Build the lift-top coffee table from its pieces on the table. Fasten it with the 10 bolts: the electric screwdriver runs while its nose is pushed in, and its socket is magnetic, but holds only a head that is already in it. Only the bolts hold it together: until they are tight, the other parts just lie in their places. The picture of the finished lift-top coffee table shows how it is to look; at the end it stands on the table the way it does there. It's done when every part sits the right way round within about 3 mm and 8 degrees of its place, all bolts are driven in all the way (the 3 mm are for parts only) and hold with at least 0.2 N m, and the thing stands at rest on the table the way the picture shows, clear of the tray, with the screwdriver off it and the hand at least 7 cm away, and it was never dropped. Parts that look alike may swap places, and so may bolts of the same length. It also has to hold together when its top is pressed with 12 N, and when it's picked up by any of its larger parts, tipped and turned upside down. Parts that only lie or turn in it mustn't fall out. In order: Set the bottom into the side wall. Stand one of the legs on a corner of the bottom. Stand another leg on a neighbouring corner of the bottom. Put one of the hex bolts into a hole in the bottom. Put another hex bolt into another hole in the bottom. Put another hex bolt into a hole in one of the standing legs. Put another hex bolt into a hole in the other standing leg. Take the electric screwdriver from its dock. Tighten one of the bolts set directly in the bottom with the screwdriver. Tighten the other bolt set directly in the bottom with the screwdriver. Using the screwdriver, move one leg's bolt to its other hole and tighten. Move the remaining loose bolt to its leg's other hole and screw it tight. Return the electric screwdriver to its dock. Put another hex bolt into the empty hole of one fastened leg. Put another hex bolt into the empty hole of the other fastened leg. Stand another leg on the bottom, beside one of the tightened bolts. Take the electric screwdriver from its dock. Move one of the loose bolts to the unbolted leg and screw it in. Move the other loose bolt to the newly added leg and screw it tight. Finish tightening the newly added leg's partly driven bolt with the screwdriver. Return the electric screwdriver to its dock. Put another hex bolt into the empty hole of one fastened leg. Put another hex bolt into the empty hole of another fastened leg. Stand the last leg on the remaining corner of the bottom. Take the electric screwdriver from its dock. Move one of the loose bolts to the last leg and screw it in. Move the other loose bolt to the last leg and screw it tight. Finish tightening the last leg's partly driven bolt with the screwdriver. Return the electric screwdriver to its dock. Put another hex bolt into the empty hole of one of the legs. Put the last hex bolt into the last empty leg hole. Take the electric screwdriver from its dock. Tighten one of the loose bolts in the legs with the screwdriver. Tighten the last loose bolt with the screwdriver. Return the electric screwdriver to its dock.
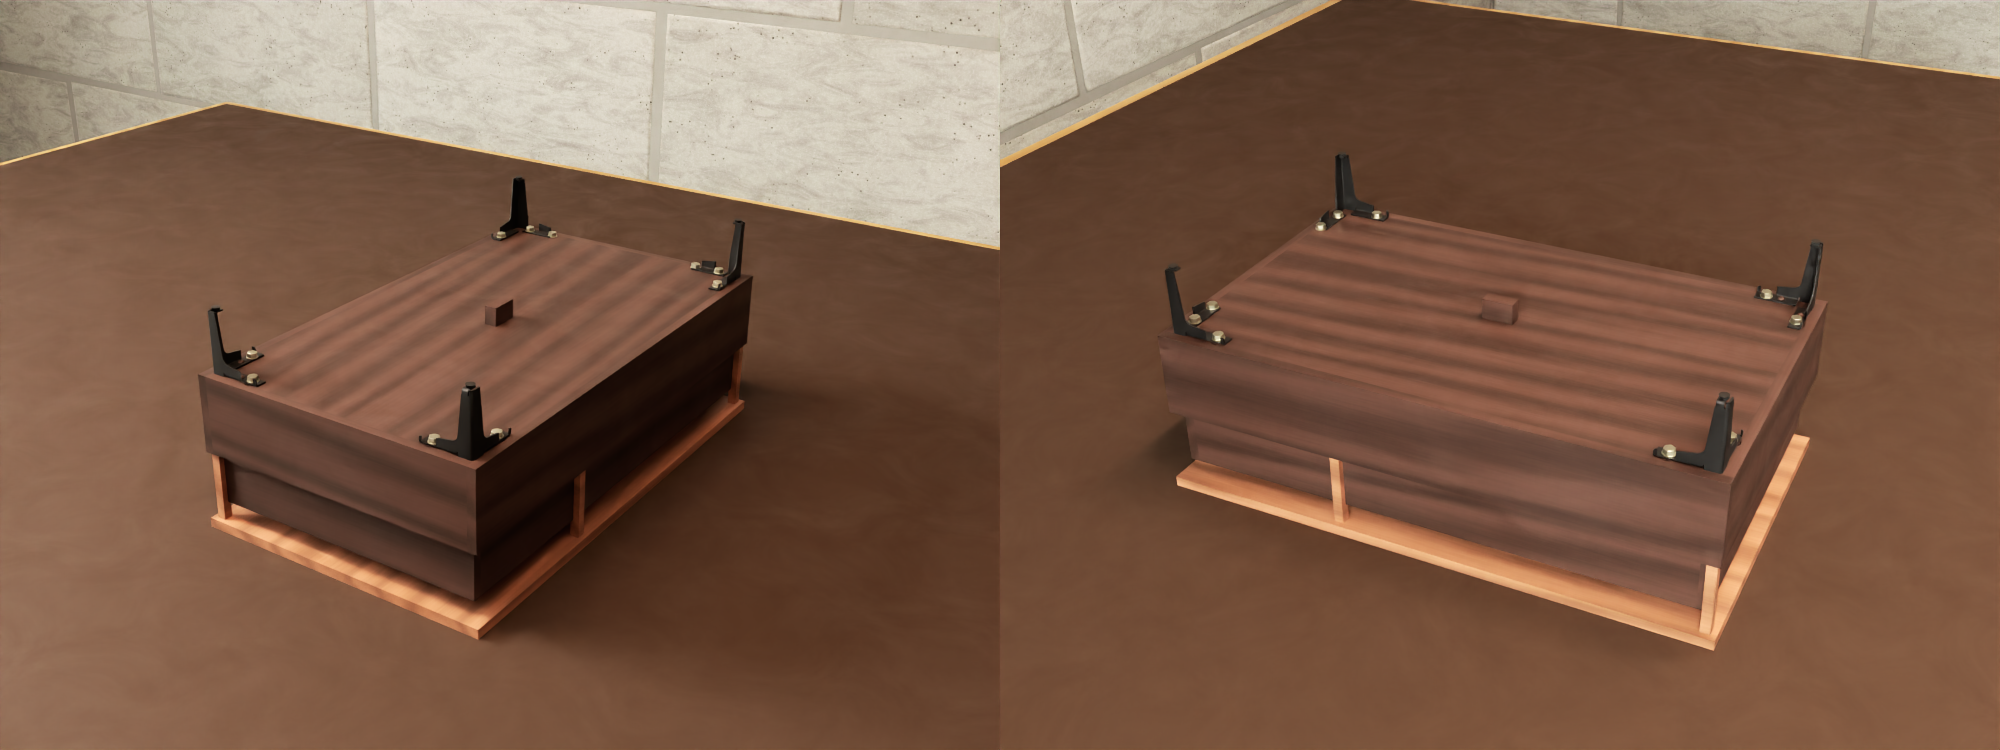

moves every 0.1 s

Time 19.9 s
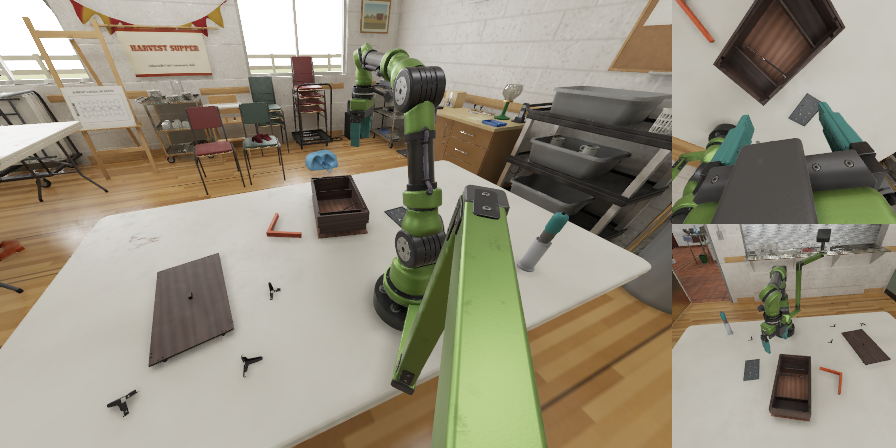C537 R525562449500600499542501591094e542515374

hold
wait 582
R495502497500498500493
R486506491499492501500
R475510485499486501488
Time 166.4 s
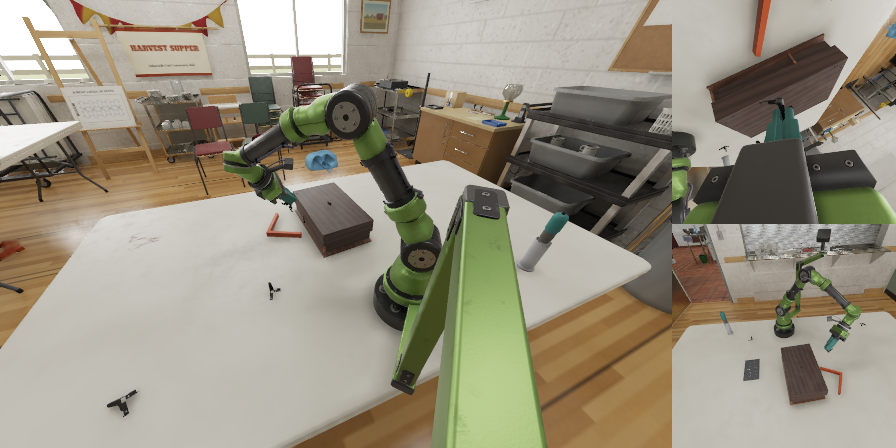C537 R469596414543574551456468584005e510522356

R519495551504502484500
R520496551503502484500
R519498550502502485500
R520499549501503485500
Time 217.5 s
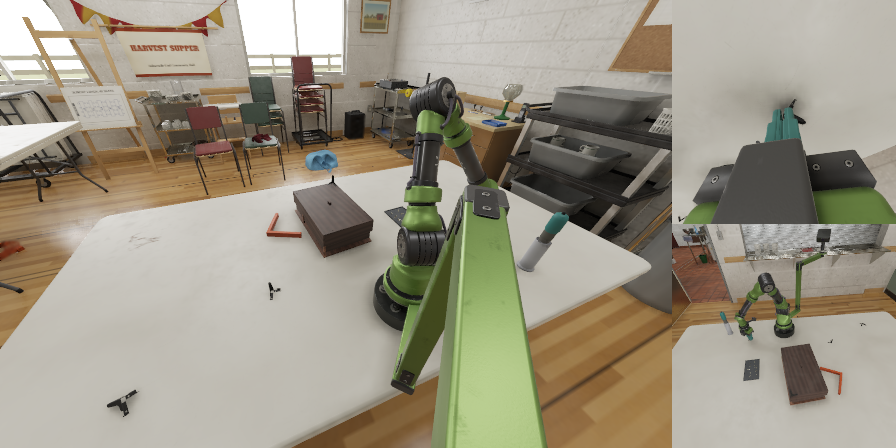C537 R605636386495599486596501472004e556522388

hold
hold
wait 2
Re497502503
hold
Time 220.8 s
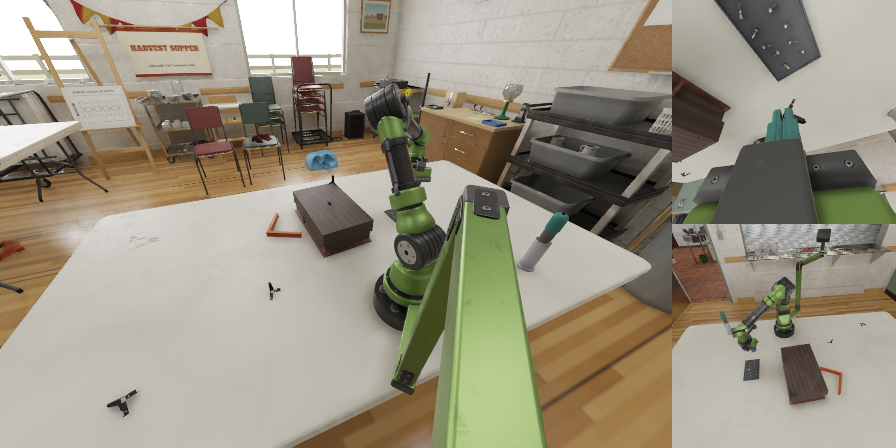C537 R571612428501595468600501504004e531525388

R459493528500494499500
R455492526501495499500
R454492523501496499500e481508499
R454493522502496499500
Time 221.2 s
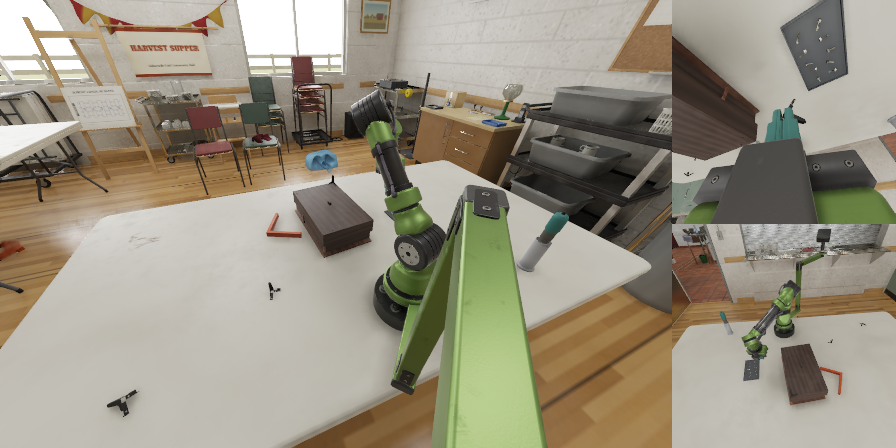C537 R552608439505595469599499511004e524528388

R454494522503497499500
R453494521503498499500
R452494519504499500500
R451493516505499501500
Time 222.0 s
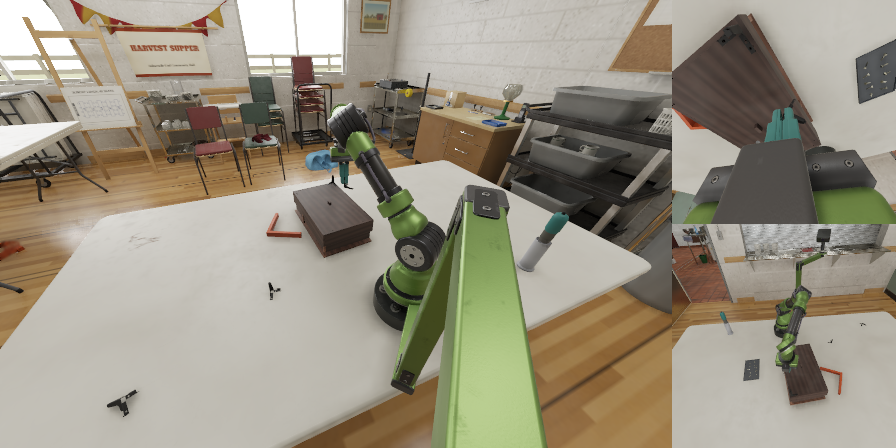C537 R512603452504598481599498511004e511535386

R467506504504503503500
R484516501
R496515500
R500506500501500500500
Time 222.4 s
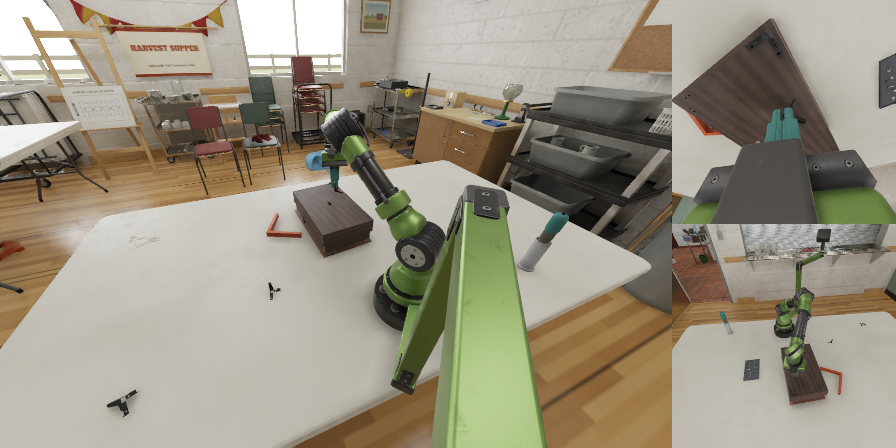C537 R503607453501599485600500509004e507537385

hold
hold
hold
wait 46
R500503500500501501500
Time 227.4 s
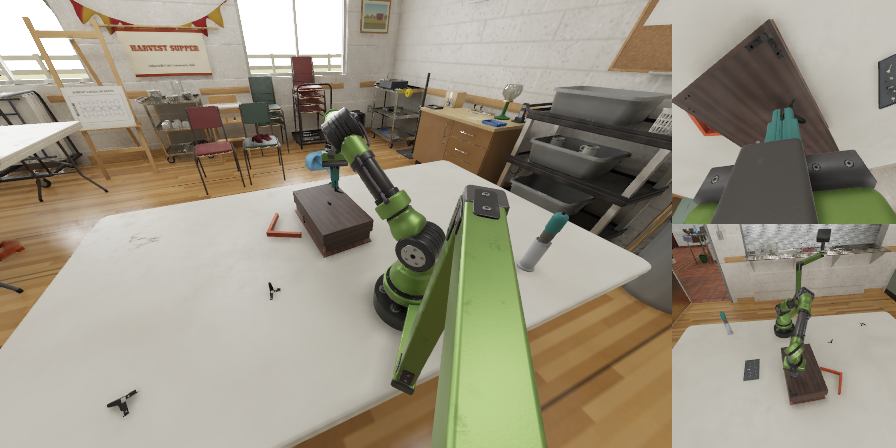C537 R503607453501599486600500509004e507537385

R501507500501502501500
R502510500502502501500
R501509500
R500506500
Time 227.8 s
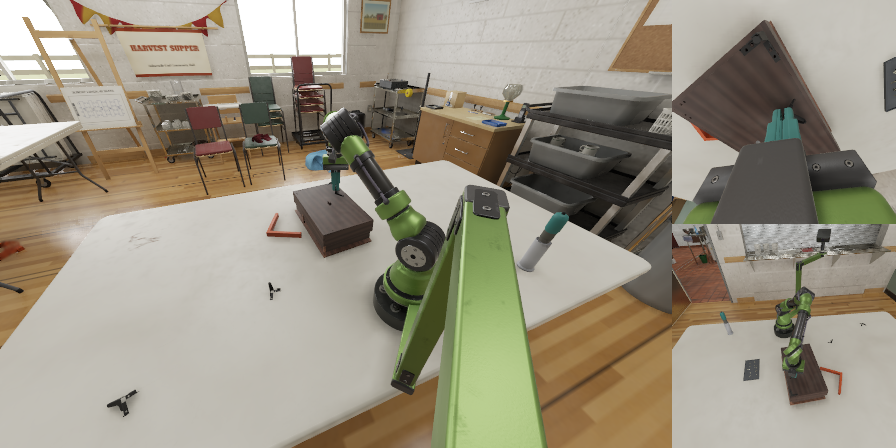C537 R504611453499599487600501506004e507537384

R500503500
hold
hold
hold
Re505497502
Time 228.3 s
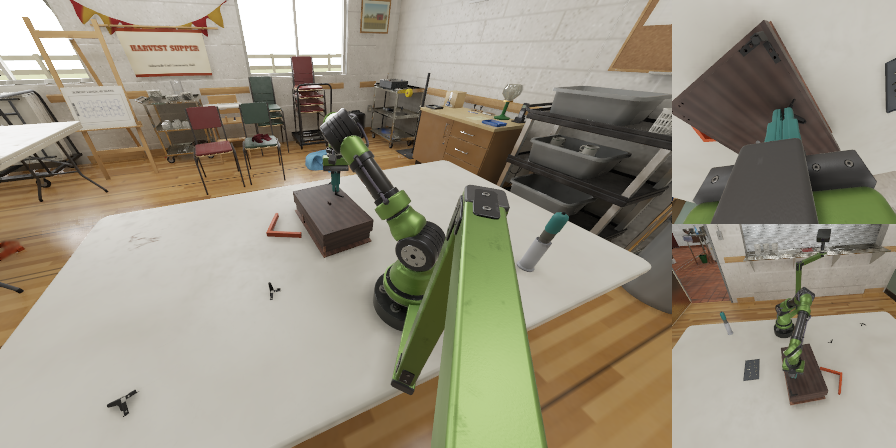C537 R504612453500599487600501507004e507537385

hold
hold
R500500500500500500515
R500500500500500500506
hold
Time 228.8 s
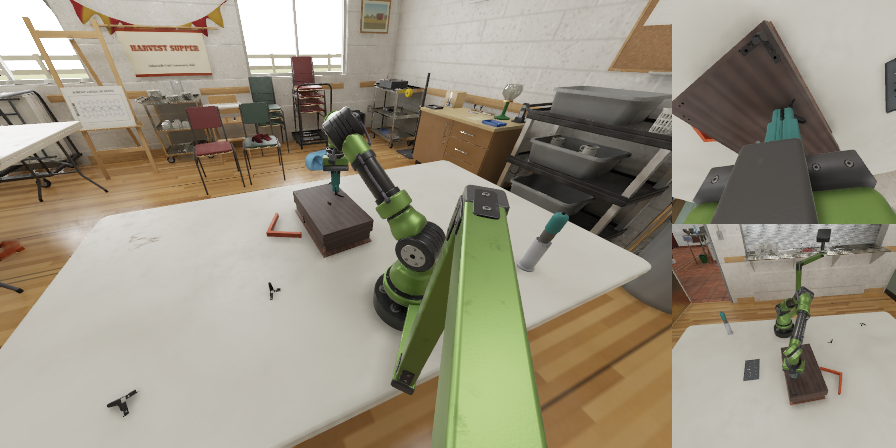C537 R504611453499599487600501507007e508536385

hold
hold
hold
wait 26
R500494500
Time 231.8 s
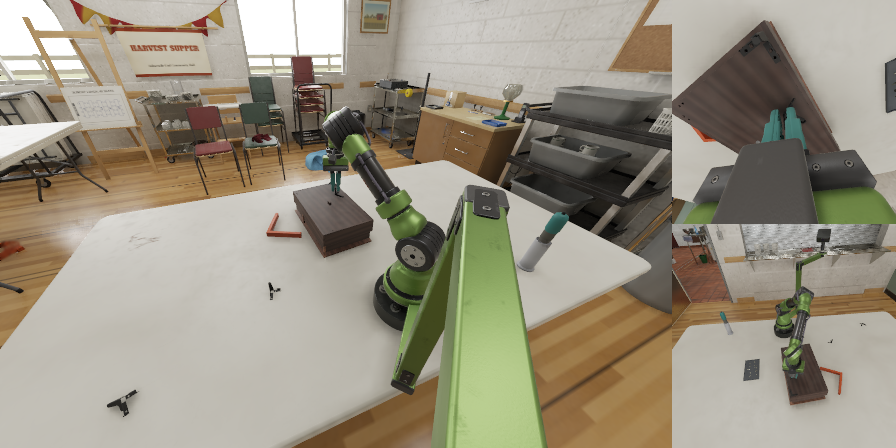C537 R504611453500599487600501507010e508536385

R501484502
R501477501498503502500
R502476498494509506500
R503480494489515511500
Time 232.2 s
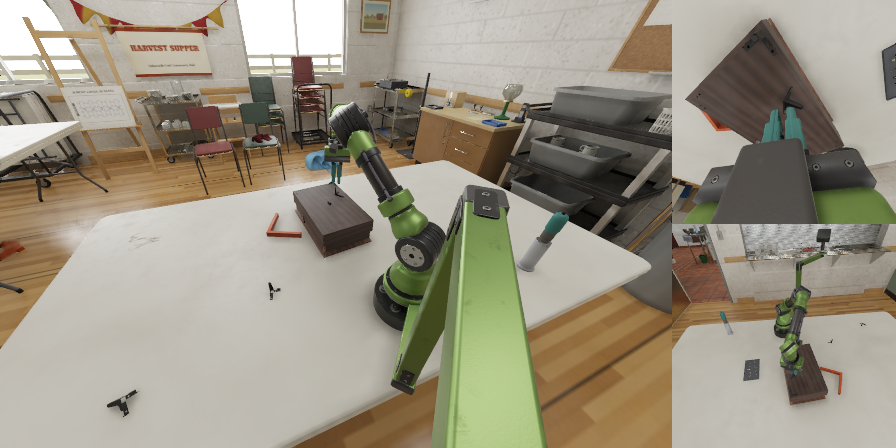C537 R505602453492598482600507497010e511534386

R505487492485520515500
R505493491483523517500
R506496491483524518500
R505498493483524518504
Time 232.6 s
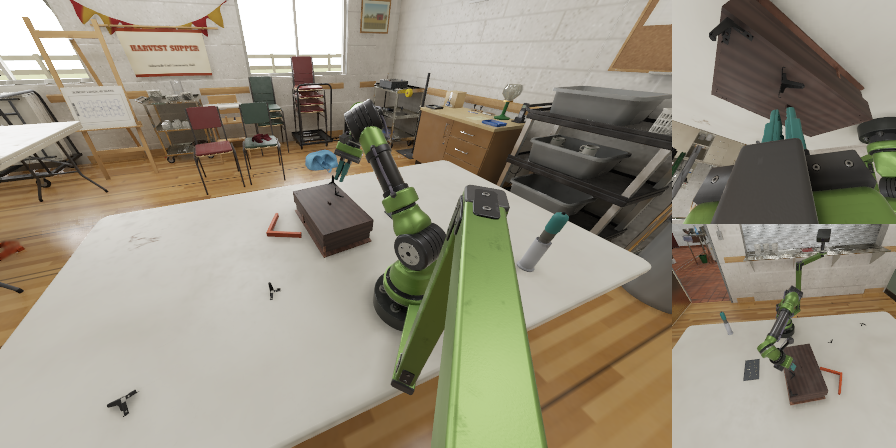C537 R507599449459585468588527460010e520533392

R506499494483524518500
R506500495482524518500
R506501496482524518500
R507504496483524517505
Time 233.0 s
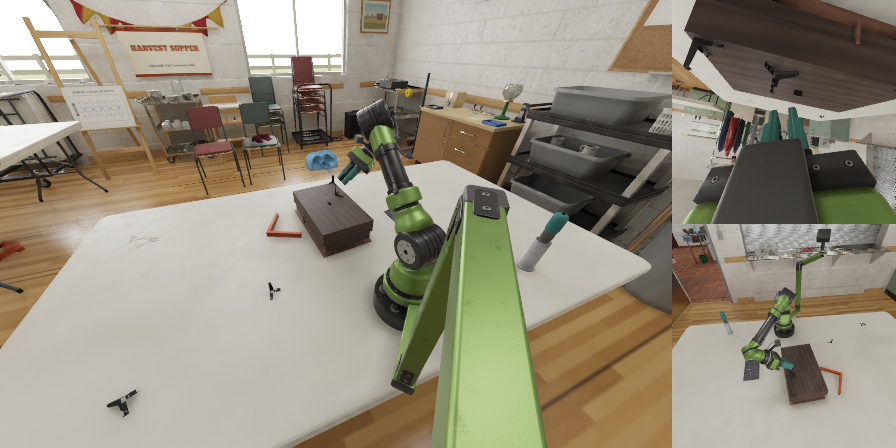C537 R509599447427561469558532425015e528534396

R507506497483524517500
R508509498483524517497
R509511498483524518500
R509512498483523517507
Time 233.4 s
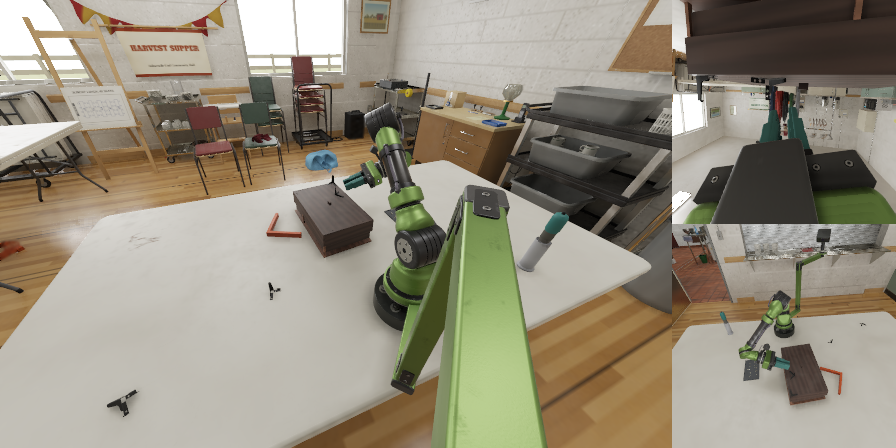C537 R513603446406533488519520404015e533536401

R509514500484522516500
R509514501486519514500e506514513
R508513500489515511500
R505509500493510507500
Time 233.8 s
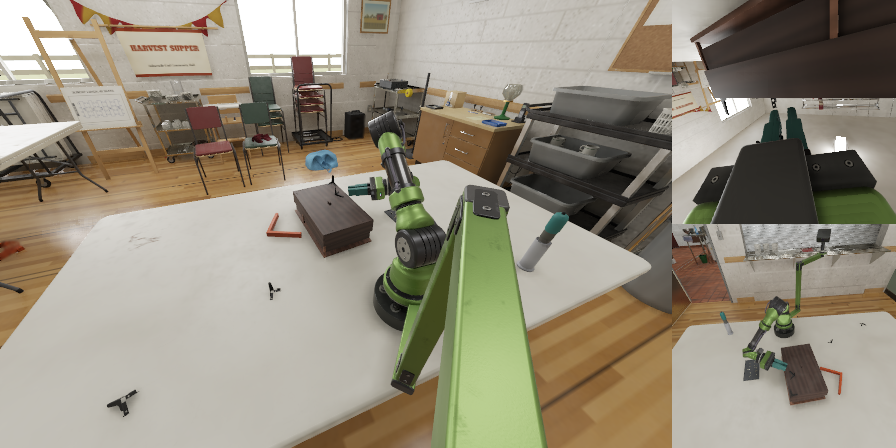C537 R516609446401514509491502400012e536542406

hold
hold
hold
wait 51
R499501500
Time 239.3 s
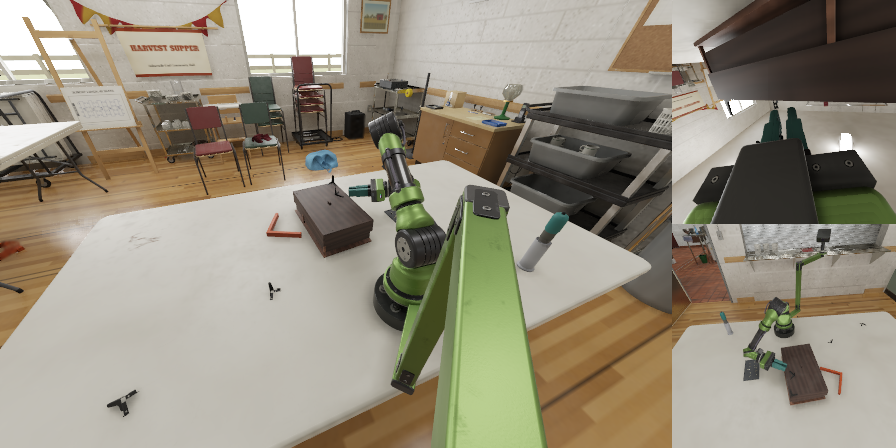C537 R517609446401513510490501401012e536542406

R494505500
R487509501500499500500
R485508501
R486504501
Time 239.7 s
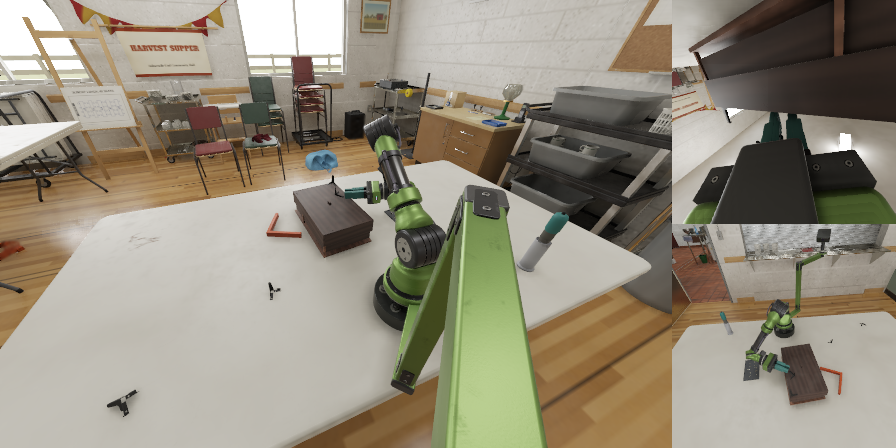C537 R513612446401513509491501400012e533545407

R492501500
R497500500500500500488
hold
hold
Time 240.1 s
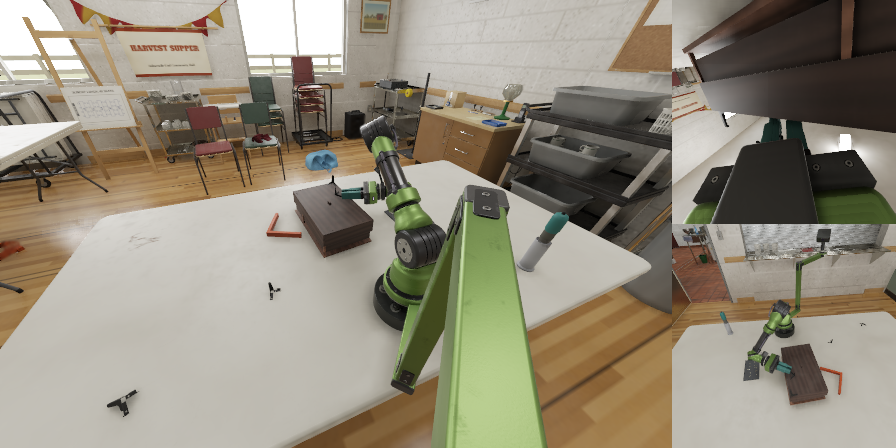C537 R510612446401513509491501400007e531545407

hold
hold
hold
hold
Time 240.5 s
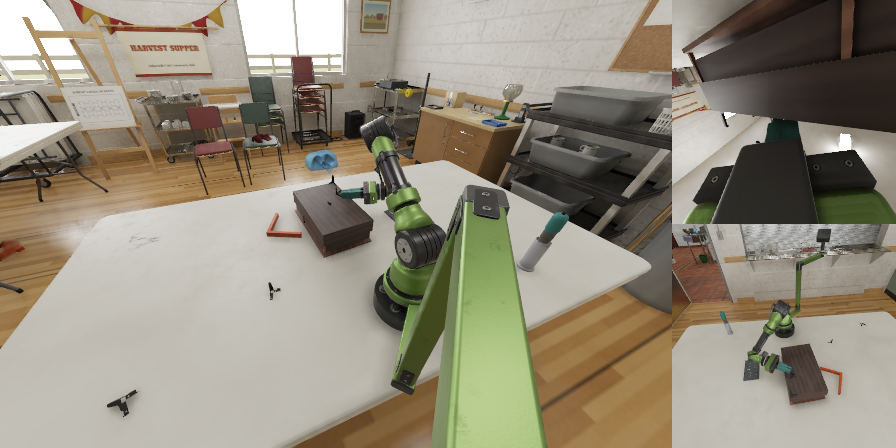C537 R510612446401513509491501400004e531545407

hold
hold
Re517492499
hold
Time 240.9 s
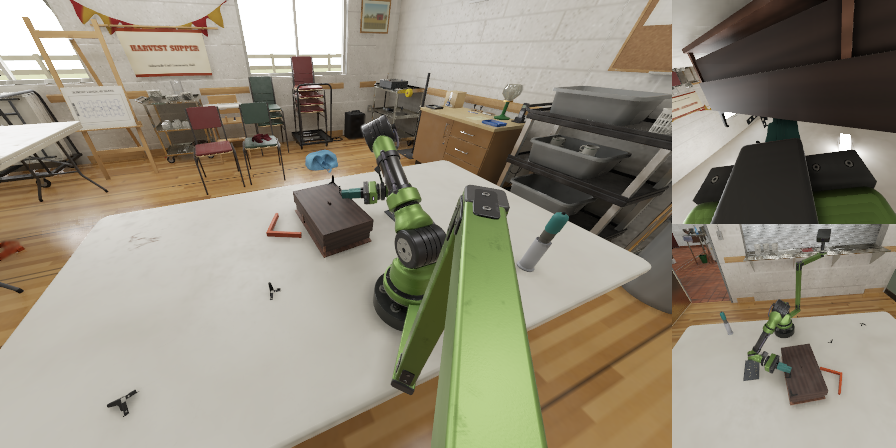C537 R510612446401512509491501400003e534544407

hold
hold
hold
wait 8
R500498500
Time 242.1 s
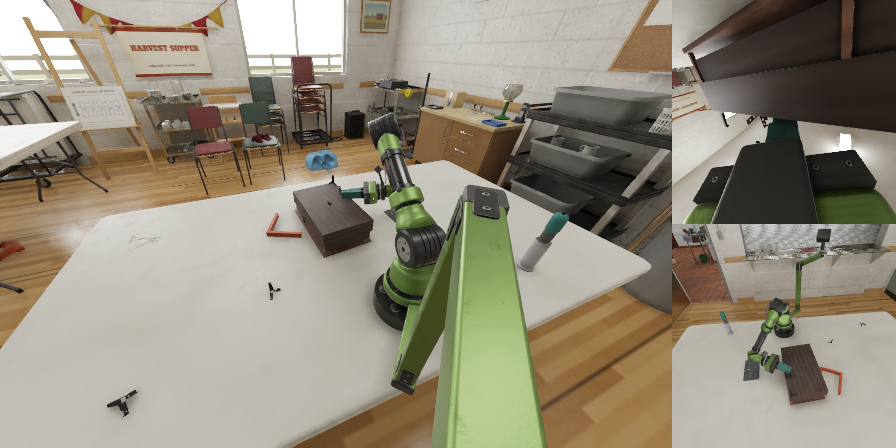C537 R510612446401513509491501400003e536543407

R500488500
R499478501502498499500
R495473501508491496500
R491474501515483493500
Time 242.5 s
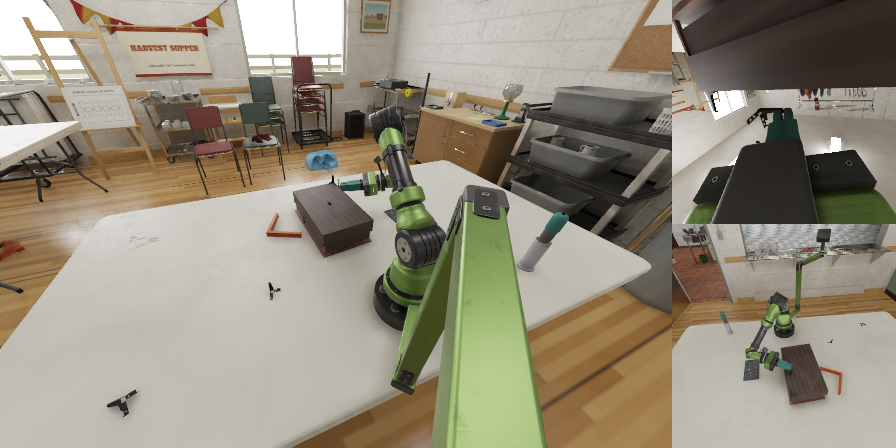C537 R509603447401516502500509400003e536538403

R487476502519479491500
R486478502521477490500
R487481502523476491500
R488484502523475492500
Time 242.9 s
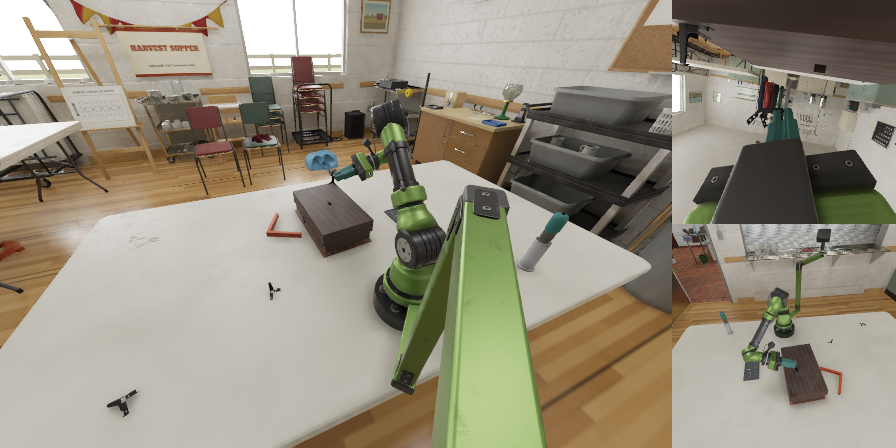C537 R503594448409534476537537415003e535533399

R488487502523475493500
R488488503523476494500
R488490503524476496500
R488491502524475496500
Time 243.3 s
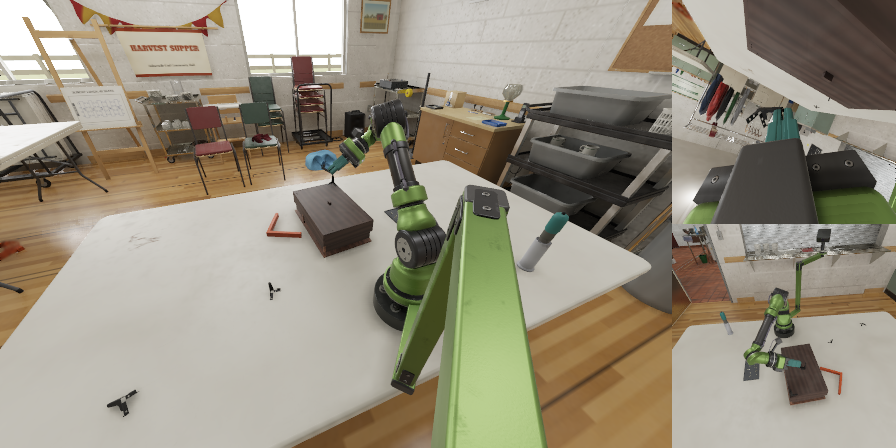C537 R498590449425553460566557452003e535533399

R488493502523475496500
R487494503523475497500
R487496504523475498500
R488496504523474498500
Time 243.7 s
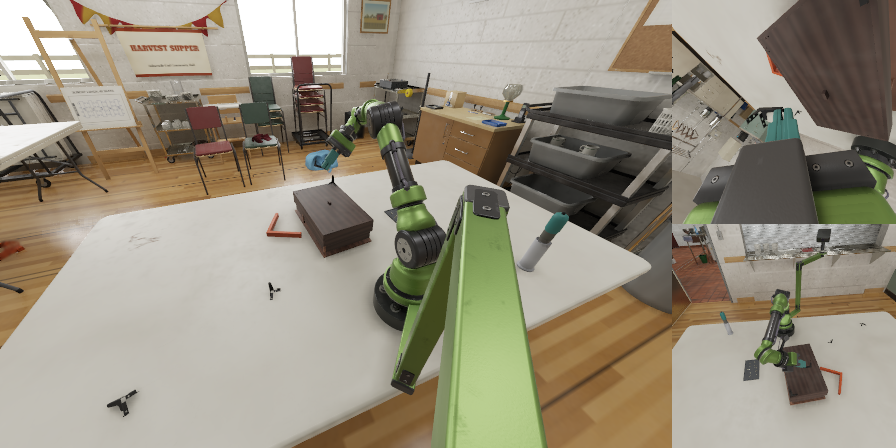C537 R493587450444571457578562501003e533534399

R488497504523474498500
R488499505523474499500
R487500506523474499500
R487501506523475499500e486497491
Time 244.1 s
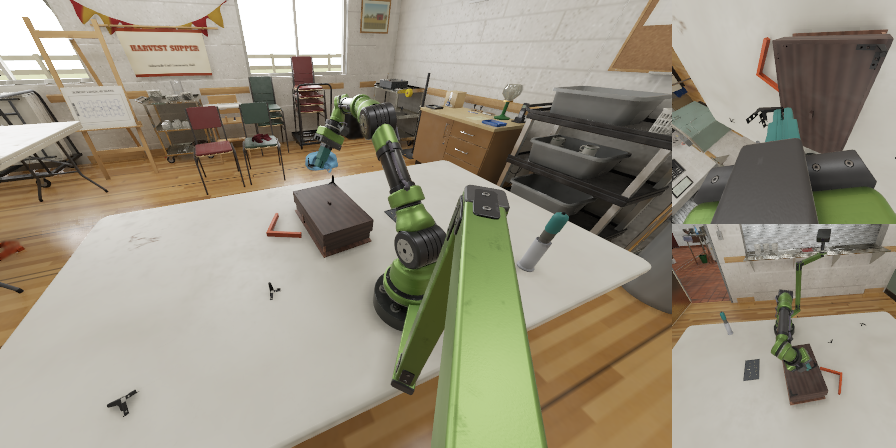C537 R487587453462586466569551551003e529534397

R487502506523475499500
R487503506523474499500
R486503506522474499500
R485504506522474499500
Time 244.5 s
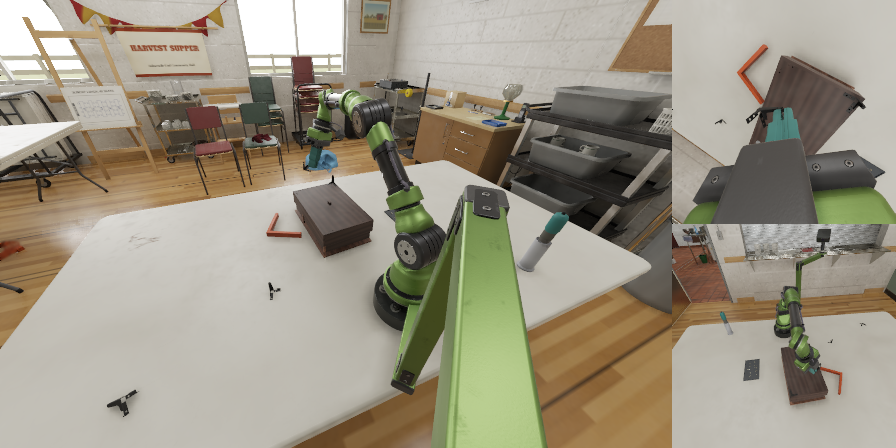C537 R481588455473595484542527587003e524532392

R485506506523474499500
R484507505524474499500
R483507505523475499500
R484508506523475499500
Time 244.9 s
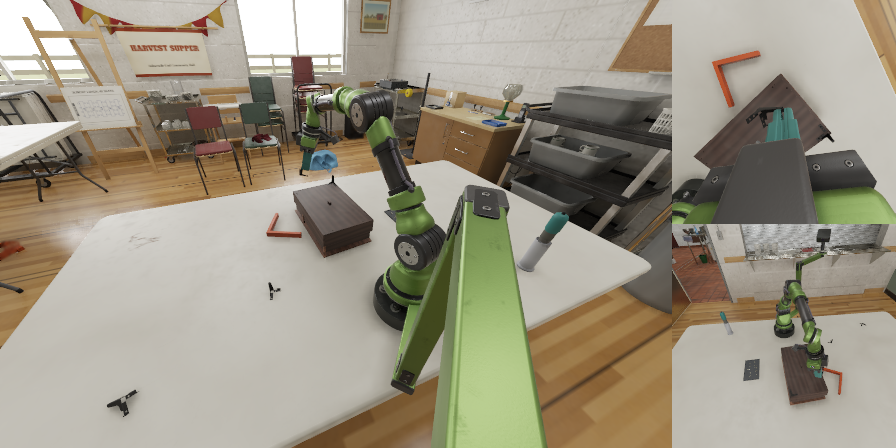C537 R474591458477597508505493600003e523527385

R484511506524475499500
R483512505524475499500
R483513505523477499500
R484515505521479499500
